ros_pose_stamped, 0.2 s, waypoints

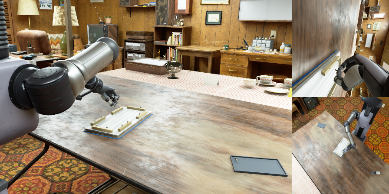R 597 -20 50, 6 -65 -76, 99 12 -2, 0, tips 15 33 90, 16 44 92, 5 36 59, -8 34 53. Base. Camera -432 -660 438, 87 41 -27, 43 -90 1
pose: {position: {x: 0.5968, y: -0.0199, z: 0.0502}, orientation: {x: 0.620, y: 0.704, z: -0.238, w: 0.251}}
gripper: {position: 0.0000}
thumb: {thumb_x: 0.0145, thumb_y: 0.0332, thumb_z: 0.0899}
index: {index_x: 0.0158, index_y: 0.0440, index_z: 0.0915}
middle: {middle_x: 0.0052, middle_y: 0.0362, middle_z: 0.0593}
ring: {ring_x: -0.0079, ring_y: 0.0341, ring_z: 0.0529}
base: {forward: 0.0000, left: 0.0000, turn_left: 0.000}

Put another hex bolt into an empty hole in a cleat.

pose: {position: {x: 0.5973, y: -0.0226, z: 0.0454}, orientation: {x: 0.607, y: 0.688, z: -0.272, w: 0.289}}
gripper: {position: 0.0005}
thumb: {thumb_x: 0.0146, thumb_y: 0.0336, thumb_z: 0.0894}
index: {index_x: 0.0160, index_y: 0.0429, index_z: 0.0910}
middle: {middle_x: 0.0051, middle_y: 0.0362, middle_z: 0.0593}
ring: {ring_x: -0.0080, ring_y: 0.0341, ring_z: 0.0528}
